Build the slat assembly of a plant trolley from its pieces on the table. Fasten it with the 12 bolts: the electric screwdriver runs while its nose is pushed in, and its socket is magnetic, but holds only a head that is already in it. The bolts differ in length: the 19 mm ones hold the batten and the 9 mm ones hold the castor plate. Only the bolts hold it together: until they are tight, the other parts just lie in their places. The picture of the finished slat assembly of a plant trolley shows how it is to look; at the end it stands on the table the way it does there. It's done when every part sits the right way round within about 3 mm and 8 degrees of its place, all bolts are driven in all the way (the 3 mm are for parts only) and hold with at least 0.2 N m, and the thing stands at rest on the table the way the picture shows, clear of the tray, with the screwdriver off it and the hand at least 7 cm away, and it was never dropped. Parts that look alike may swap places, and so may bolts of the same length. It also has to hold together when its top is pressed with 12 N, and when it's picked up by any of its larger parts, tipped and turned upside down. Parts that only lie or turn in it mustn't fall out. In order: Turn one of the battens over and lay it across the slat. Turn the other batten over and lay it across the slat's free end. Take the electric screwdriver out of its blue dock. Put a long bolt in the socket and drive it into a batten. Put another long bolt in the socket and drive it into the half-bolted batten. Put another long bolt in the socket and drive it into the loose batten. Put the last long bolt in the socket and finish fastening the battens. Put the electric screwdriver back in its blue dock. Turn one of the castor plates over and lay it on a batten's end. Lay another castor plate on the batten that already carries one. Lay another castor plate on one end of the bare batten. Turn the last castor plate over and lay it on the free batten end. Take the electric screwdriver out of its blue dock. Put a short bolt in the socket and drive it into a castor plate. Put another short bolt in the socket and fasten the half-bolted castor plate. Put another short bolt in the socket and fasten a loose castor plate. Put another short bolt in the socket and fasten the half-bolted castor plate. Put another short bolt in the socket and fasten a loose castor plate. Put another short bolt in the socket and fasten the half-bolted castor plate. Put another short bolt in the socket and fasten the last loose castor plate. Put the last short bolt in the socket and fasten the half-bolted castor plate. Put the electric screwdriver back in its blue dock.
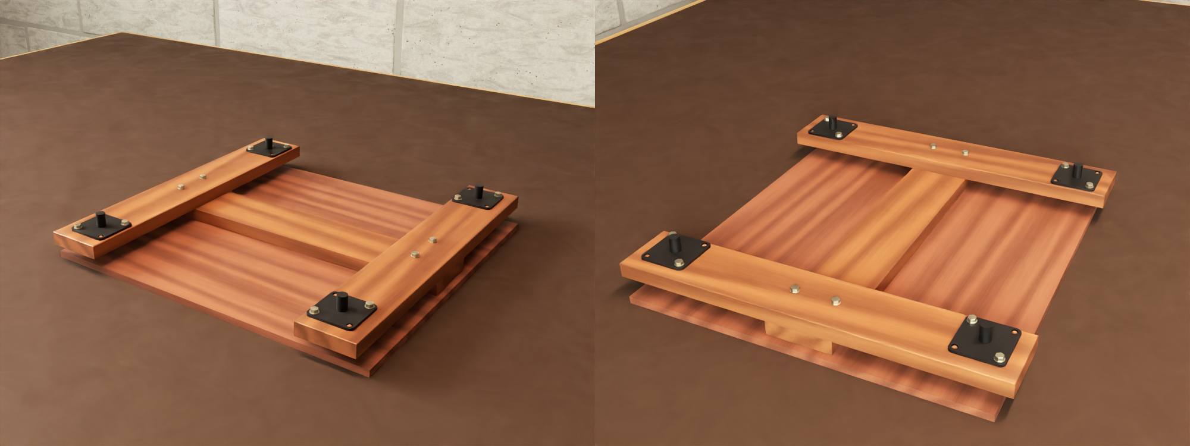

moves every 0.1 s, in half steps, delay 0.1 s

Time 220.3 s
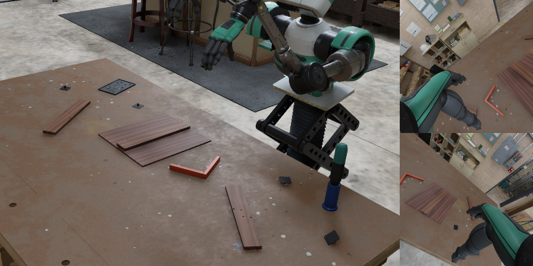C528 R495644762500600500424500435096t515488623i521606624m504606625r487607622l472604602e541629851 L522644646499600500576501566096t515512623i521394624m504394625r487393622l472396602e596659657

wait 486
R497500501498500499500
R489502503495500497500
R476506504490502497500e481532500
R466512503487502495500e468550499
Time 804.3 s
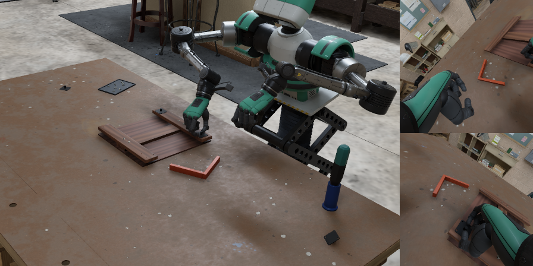C528 R512731686513598486437498422008t518530607i518564608m506543574r490540566l478539559e491676792 L548695632499600500591501542009t518470607i518436607m506456574r490460566l478461559e652668647

R502484501
R502460501e497476501
R487446511500504500500
R462446524500510500500
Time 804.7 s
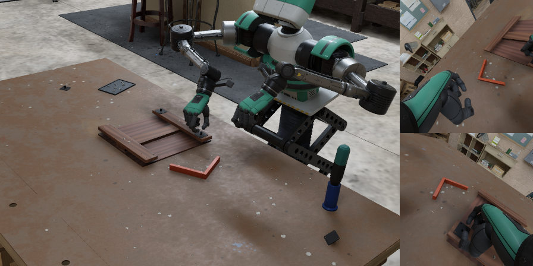C528 R512726686513598486437497422008t518530607i518564608m506543574r490540566l478539559e491674792 L548695632499600500591501542009t518470607i518436607m506456574r490460566l478461559e652668647

R440460541500516500500
R426476558501520498500
R417488564501522498500e501490573
R414494565500522500500
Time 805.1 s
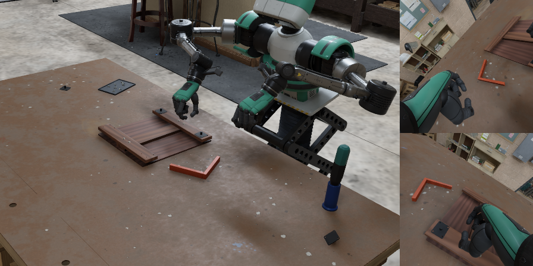C528 R499719696512598485428498431008t518530607i518564608m506543574r490540566l478539559e490671802 L548695632499600500591501542009t518470607i518436607m506456574r490460566l478461559e652668647

R414494565500522500500
R415496563501522498500
R415496561500522500500e510494553
R415496556500522500500
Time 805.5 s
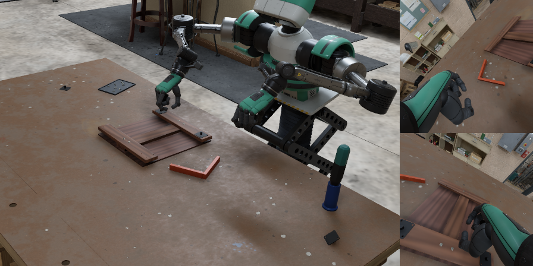C528 R481718709510598483418498443008t518530607i518564608m506543574r490540566l478539559e491670816 L548695632499600500591501542009t518470607i518436607m506456574r490460566l478461559e652668647

R414496558500522500500
R412496561500522500500
R409494562500522500500
R413492560500522500500
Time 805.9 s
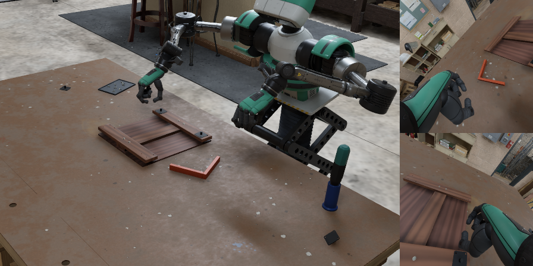C528 R464717719508598481411498455008t518530607i518564608m506543574r490540566l478539559e493669825 L548695632499600500591501542009t518470607i518436607m506456574r490460566l478461559e652668647

R416492559500522500500e508492521
R415492561500522500500
R416492562500522500500
R420498564500524500500
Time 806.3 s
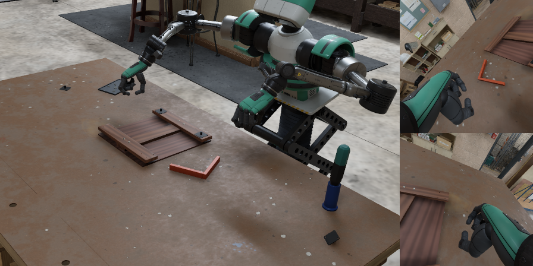C528 R446716732505598480405499470008t518530607i518564608m506543574r490540566l478539559e495668830 L548695632499600500591501542009t518470607i518436607m506456574r490460566l478461559e652668647

R419496561500524500500
R417494560500522500500
R417492560500522500500
R417492560500522500500e496492491
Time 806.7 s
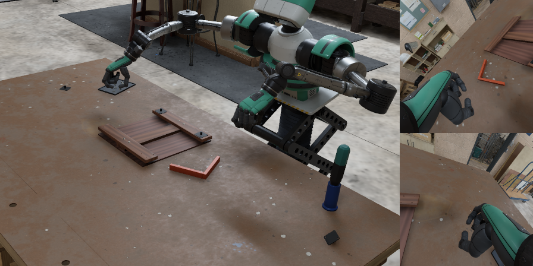C528 R428715745503598479401500486008t518530607i518564608m506543574r490540566l478539559e496669832 L548695632499600500591501542009t518470607i518436607m506456574r490460566l478461559e652668647

R418492558502522501500
R422492556502522501500
R434500547500518500500
R452502534499514502500
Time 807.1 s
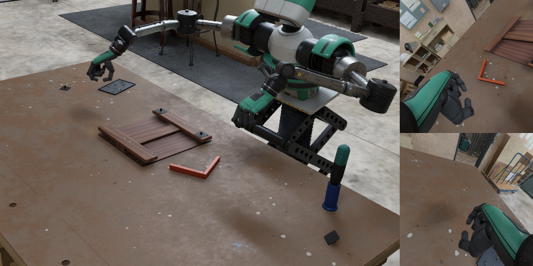C528 R409714759500598479400500504008t518530607i518564608m506543574r490540566l478539559e495668829 L548695632499600500591501542009t518470607i518436607m506456574r490460566l478461559e653667647

R472502520
R489498510
hold
hold
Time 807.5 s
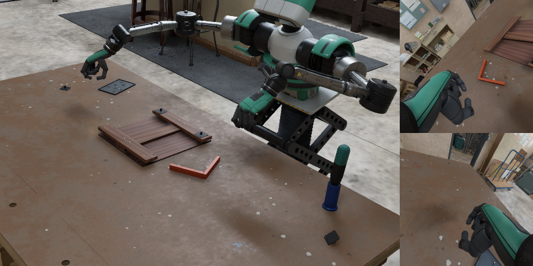C528 R404714762498598479400500508008t518530607i518564608m506543574r490540566l478539559e494668827 L548695632499600500591501542009t518470607i518436607m506456574r490460566l478461559e652667647

hold
hold
B500496500
B500486500
B501474500
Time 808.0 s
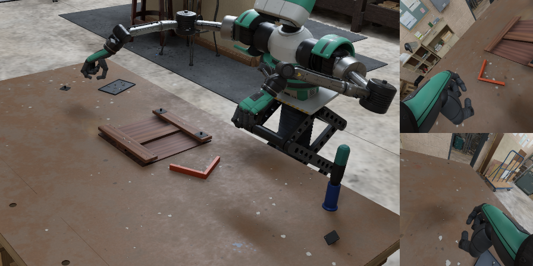C528 R404714762498598479400500508008t518530607i518564608m506543574r490540566l478539559e494668827 L548695633499600500591501542009t518470607i518436607m506456574r490460566l478461559e652667648

R494504506 B501462500
B501452501
B501445501
B501441501
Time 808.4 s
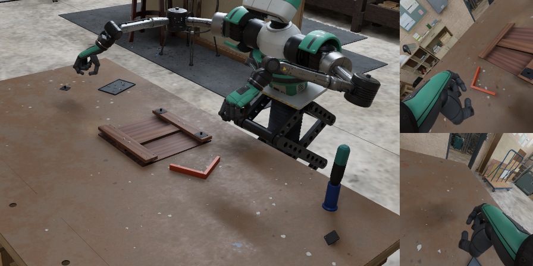C528 R392714775498598479400500508008t518530607i518564608m506543574r490540566l478539559e484668838 L536695646499600500591501542009t518470607i518436607m506456574r490460566l478461559e643667659

B501439501
B501440501
B501444500
B501451500
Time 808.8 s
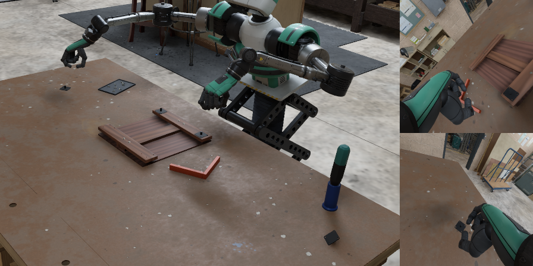C528 R377714792498598479400500508008t518530607i518564608m506543574r490540566l478539559e467668857 L522695663499600500590501543009t518470607i518436607m506456574r490460566l478461559e626667678

B501460500
B501472500
B500484500
hold
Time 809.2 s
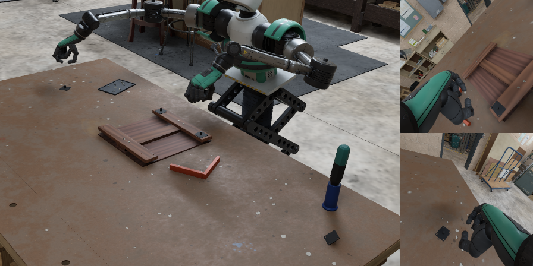C528 R365714806498598479400500508008t518530607i518564608m506543574r490540566l478539559e456668870 L509695677499600499590501543009t518470607i518436607m506456574r490460566l478461559e615667691

hold
hold
hold
hold
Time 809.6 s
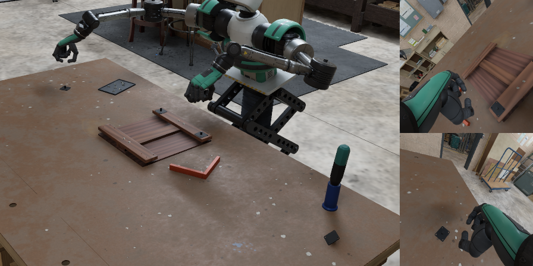C528 R365714805498598479400500508008t518530607i518564608m506543574r490540566l478539559e455668871 L510695676499600500590501543009t518470607i518436607m506456574r490460566l478461559e614667692

hold
hold
hold
hold
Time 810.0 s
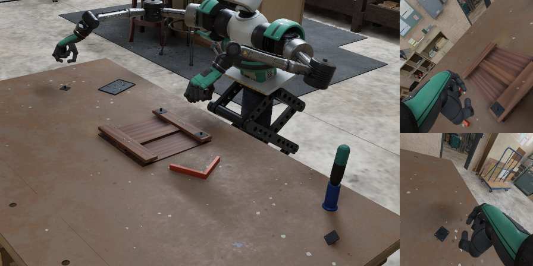C528 R365714806498598479400500508008t518530607i518564608m506543574r490540566l478539559e455668871 L509695676499600500590501543009t518470607i518436607m506456574r490460566l478461559e614667692

hold
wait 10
R501514498
R501536494
R503558490
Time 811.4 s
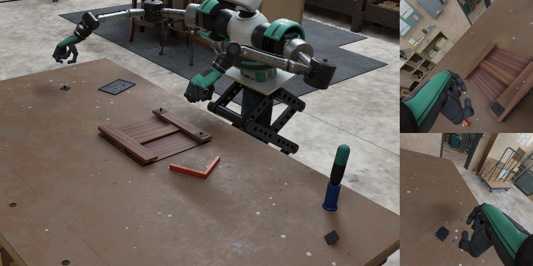C528 R365716805498598479400500508008t518530607i518564608m506543574r490540566l478539559e455668871 L509695676499600500590501543009t518470607i518436607m506456574r490460566l478461559e614667692

R503572488
R504566489
R505548491
R505526496
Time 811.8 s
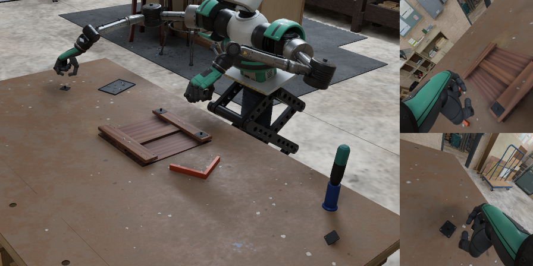C528 R365728803498598479400500508008t518530607i518564608m506543574r490540566l478539559e454673869 L509695676499600500590501543009t518470607i518436607m506456574r490460566l478461559e614667692

hold
hold
hold
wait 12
R500500496
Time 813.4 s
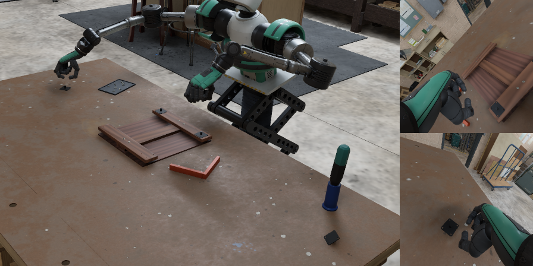C528 R366732803498598479400500508008t518530607i518564608m506543574r490540566l478539559e454674868 L509695676499600500590501543009t518470607i518436607m506456574r490460566l478461559e614667692

R500504484
R499508471
R497510466
R499512467
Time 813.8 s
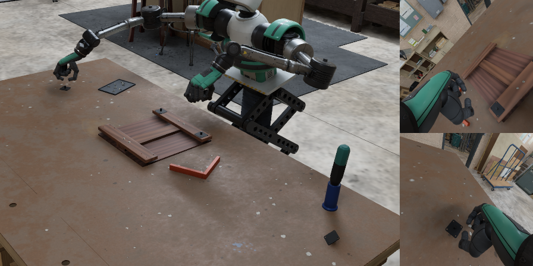C528 R366733799498598479400500508008t518530607i518564608m506543574r490540566l478539559e454674866 L509695677499600500590501543009t518470607i518436607m506456574r490460566l478461559e614667692

R501516475t500503499i500498499m500500499r500500499l500500499
R501520487m500500497r500500497l501501498
R500522493i500497499m500500497l501500497
R499520497m500500497r500500497l501500497
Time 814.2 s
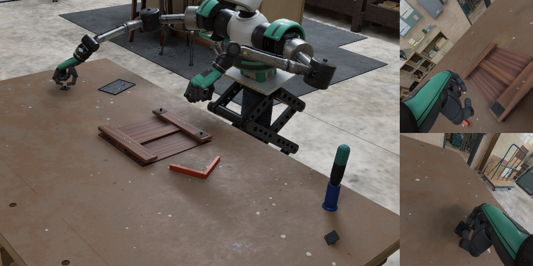C528 R366737794498598479400500508005t518533606i518562607m506543572r490540564l479540558e453676861 L509695676499600500590501543009t518470607i518436607m506456574r490460566l478461559e614667692

R501512498m500500497r500500497l500500498
Rt500498500i500501501m500500502r499501503l500500502
Rm500499504l500499503
hold
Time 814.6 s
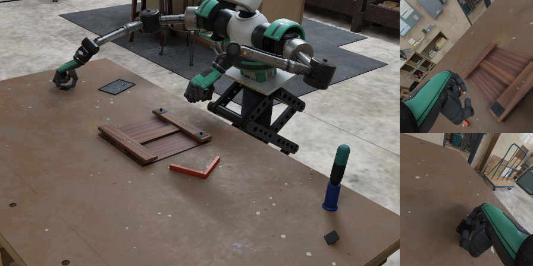C528 R366739794498598479400500508004t518533606i518561607m506543570r490540562l479539556e453677860 L509695676499600500590501543009t518470607i518436607m506456574r490460566l478461559e614667692

Rm500500502r500500502l500500502
Rt499503501i500497501m500501501
Rt499504501i500495501
Ri500495500
Rt500503500i501494500
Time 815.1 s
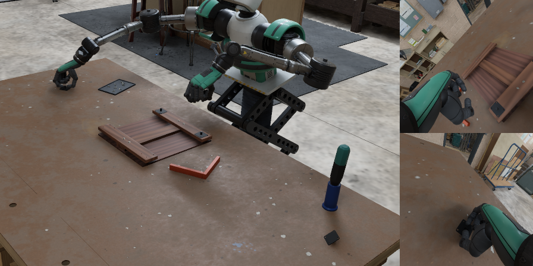C528 R366739794498598479400500508004t518533606i518561608m506543574r490540566l479539559e453677860 L509695676499600500590501543009t518470607i518436607m506456574r490460566l478461559e614667692

Ri501494500
Ri500499500
Rt500499499i500498498
Rt501501498i501497497m500500498r500500497l500500498
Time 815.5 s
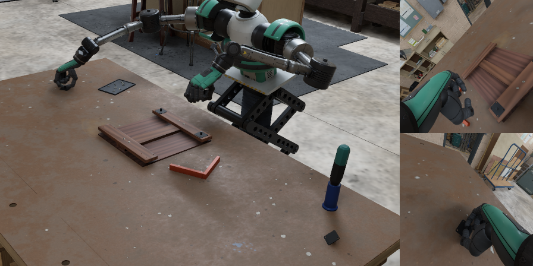C528 R365739794498598479400500508000t517536607i519556609m506543574r490540566l479539559e453677860 L509695676499600500590501543009t518470607i518436607m506456574r490460566l478461559e614667692

Rm500500497
Rt501503499i501496499m500500497r500500497l501500497
Ri500497499m500500497r500500497
Rt500503499m500500497l501500498
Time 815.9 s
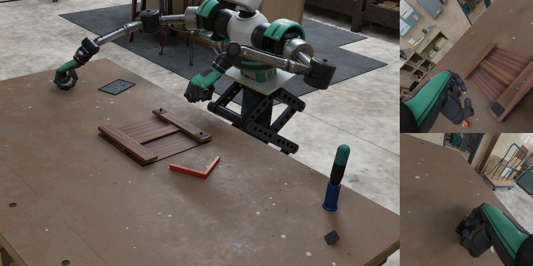C528 R366739794498598479400500508000t518535606i519554608m506543571r490540563l479539557e453677860 L509695676499600500590501543009t518470607i518436607m506456574r490460566l478461559e614667692

Rm500500497r500500497l500501498
Rm500500497r500501498
Rm500501498r500501498l500501499
Rl500501499
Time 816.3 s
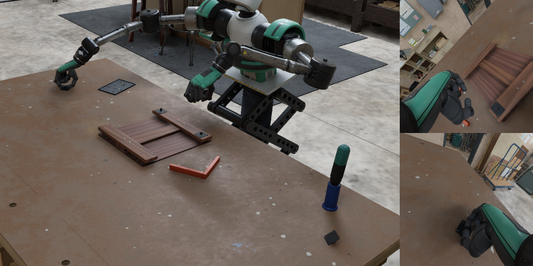C528 R366739794498598479400500508000t518535606i519554608m506543567r490541560l479540554e453677860 L509695676499600500590501543009t518470607i518436607m506456574r490460566l478461559e614667692

Rr500501499
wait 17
R502486501e499488502
R502466501
R507446488500494500500
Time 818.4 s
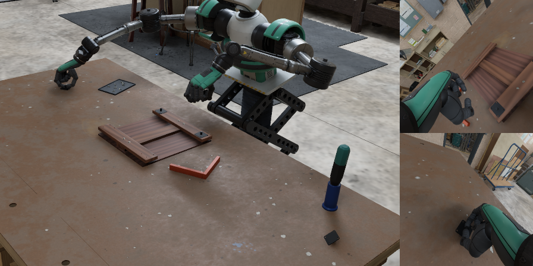C528 R366737794498598479400500508000t518535606i519554608m506544566r490542559l479541554e453676860 L509695676499600500590501543009t518470607i518436607m506456574r490460566l478461559e614667692

R517440471501484498500
R526442448500474500500
R537458431500466500500
R543470421500462500500
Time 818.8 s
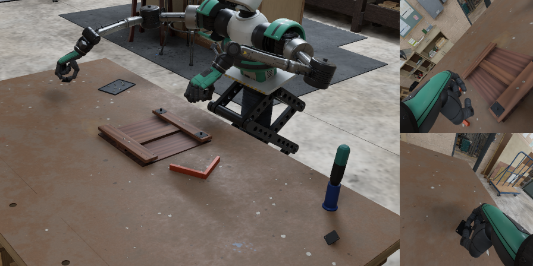C528 R370726786501598479400500494000t518535606i519554608m506544566r490542559l479541553e453673861 L509695676499600500590501543009t518470607i518436607m506456574r490460566l478461559e614667692

R548472417500460500500e496490476
R549470418500460500500
R548468419500460500500
R546470423500460500500
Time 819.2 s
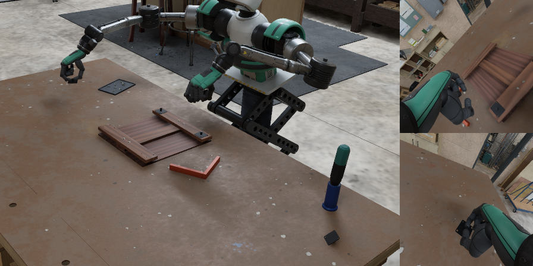C528 R380720769507598481406500466000t518535606i519554608m506544566r490542559l479541553e452671856 L509695676499600500590501543009t518470607i518436607m506456574r490460566l478461559e614667692

R543474425500462500500
R533478438498470499500
R524484456498478499500
R513490478500486500500
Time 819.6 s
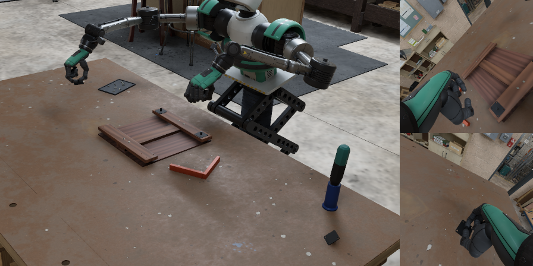C528 R388715756511598483416500446000t518535606i519554608m506544566r490542559l479541553e451671848 L509695676499600500590501543009t518470607i518436607m506456574r490460566l478461559e614667692

R505496491
hold
hold
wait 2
B501504502
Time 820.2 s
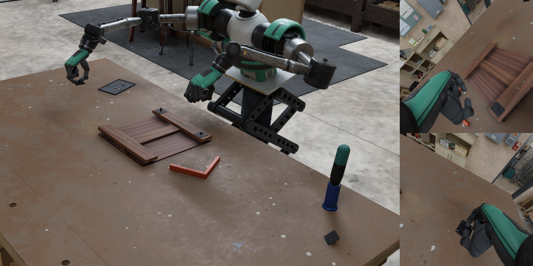C528 R389714753512598484420500440000t518535606i519554608m506544566r490542559l479541553e451671845 L509695676499600500590501543009t518470607i518436607m506456574r490460566l478461559e614667692

B502514508
B503526516
B504538523
B505549528
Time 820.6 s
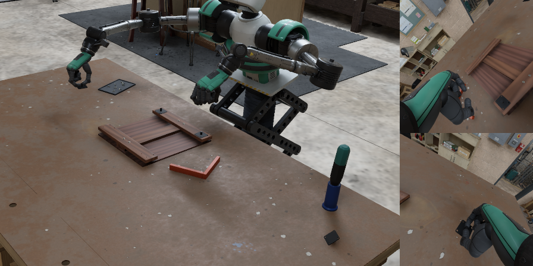C528 R395714741513598484422500438000t518535606i519554608m506544566r490542559l479541553e454671838 L518695669500600499589501546009t518470607i518436607m506456574r490460566l478461559e620667688

B505557533
B506562536
B506565538
B506565538
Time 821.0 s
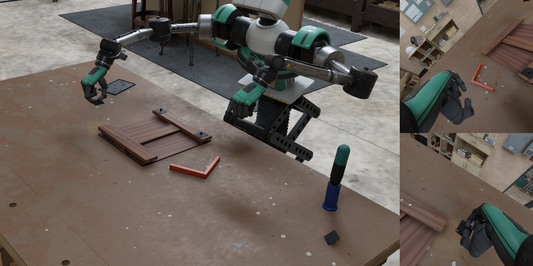C528 R415714708514598485427500432000t518535606i519554608m506544566r490542559l479541553e466671808 L543695647499600499585501553009t518470607i518436607m506456574r490460566l478461559e645667674

B506563537
B506558534
B505550530
B504540524
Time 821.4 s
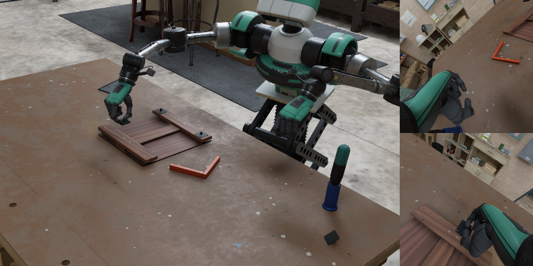C528 R447714666515598487436500423000t518535606i519554608m506544566r490542559l479541553e483671775 L581695620499600500578501562009t518470607i518436607m506456574r490460566l478461559e676667661

B503529517
B502516509
hold
hold
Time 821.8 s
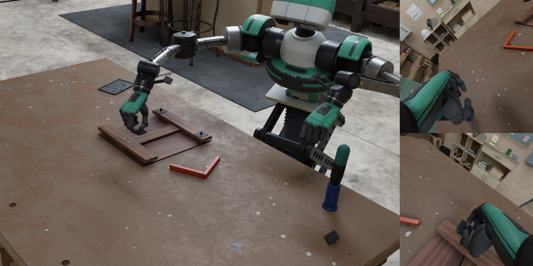C528 R460714653515598488439500421000t518535606i519554608m506544566r490542559l479541553e493671759 L596695612499600500575501566009t518470607i518436607m506456574r490460566l478461559e692667656

hold
hold
hold
hold
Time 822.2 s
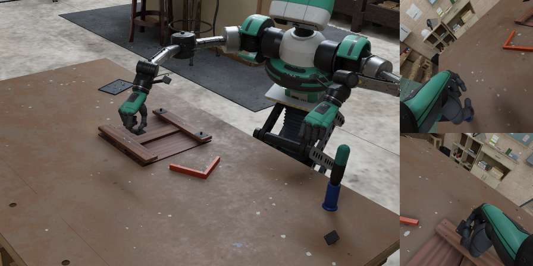C528 R459714653516598487439500421000t518535606i519554608m506544566r490542559l479541553e493671759 L595695613499600499575501566009t518470607i518436607m506456574r490460566l478461559e692667656

hold
hold
hold
hold
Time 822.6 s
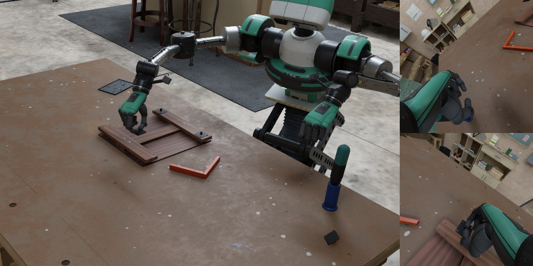C528 R459714653516598488439500421000t518535606i519554608m506544566r490542559l479541554e493671759 L595695612499600499575501566009t518470607i518436607m506456574r490460566l478461559e692667656

hold
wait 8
R500512500
R500526500
R498540499
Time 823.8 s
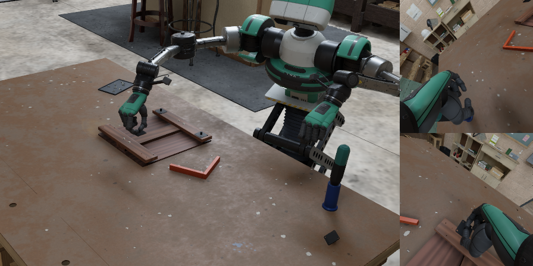C528 R459716653516598488439500421000t518535606i519554608m506544566r490542559l479541553e493671759 L595695613499600499575501566009t518470607i518436607m506456574r490460566l478461559e692667656

R496544500
R497540501500502500500
R499528502
R501514503
